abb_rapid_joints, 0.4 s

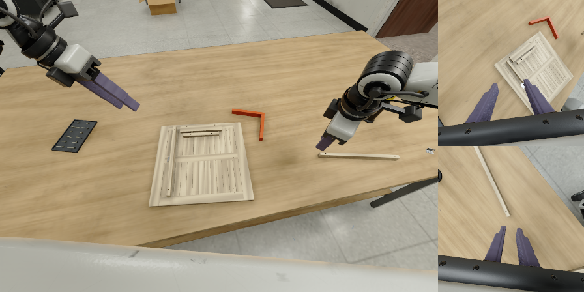R joints 96 54 -106 109 -104 78 1, 483 -285 105, 19 -12 -97, -82 53 -23, 25. L joints 52 55 -31 98 -94 97 11, 499 284 201, 17 -39 -91, -39 -87 30, 60. Torso joints 341. Base. Head 4 55. Camera 142 4 539, 57 4 -82, 7 -100 0
T_ROB_R: MoveAbsJ [96.0,54.1,-106.5,109.3,-103.9,77.6,0.7], vmax, fine, tool0;
T_ROB_R: g_MoveTo 25.0;
T_ROB_L: MoveAbsJ [51.6,55.2,-30.6,98.2,-94.0,97.0,10.7], vmax, fine, tool0;
T_ROB_L: g_MoveTo 60.1;
Set_torso [340.6];
Set_base [0.0,0.0,0.0];
Set_head [4.0,54.9];

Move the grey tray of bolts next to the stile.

T_ROB_R: MoveAbsJ [94.9,46.7,-105.3,104.8,-103.4,77.5,-1.1], vmax, fine, tool0;
T_ROB_L: MoveAbsJ [45.1,63.8,-26.0,102.1,-90.2,93.8,11.5], vmax, fine, tool0;
Set_base [0.0,0.0,-2.8];
Set_head [3.8,54.9];
